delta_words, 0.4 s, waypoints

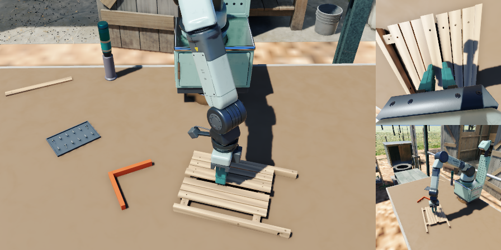R 91 869 748, 0 100 0, 27 0 96, 20. Camera 915, 0 67 74, 100 0 0

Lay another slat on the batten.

R down 5 away 1 close 10
